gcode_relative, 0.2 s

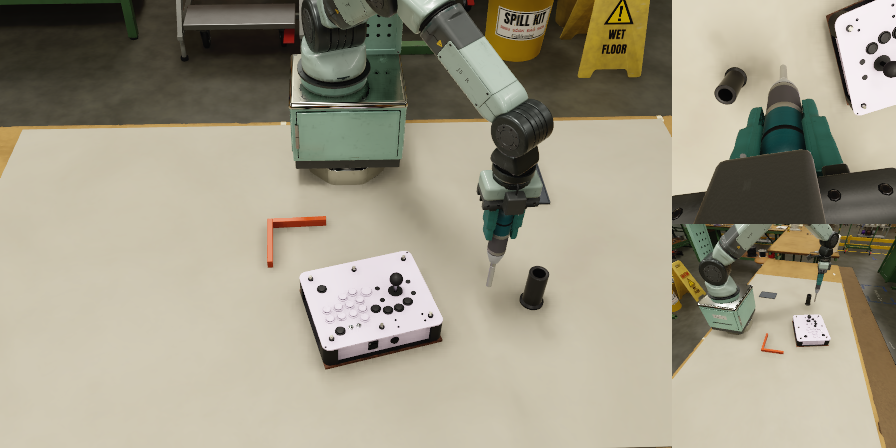R 501 254 248, 0 0 -100, 6 -100 0, 33. Camera 1419 -57 1168, -71 2 -70, 2 100 0

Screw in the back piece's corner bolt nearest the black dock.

G91 G1 X13.4 Y-40.3 Z0.1 A0.0 B0.0 C0.0 S0.0
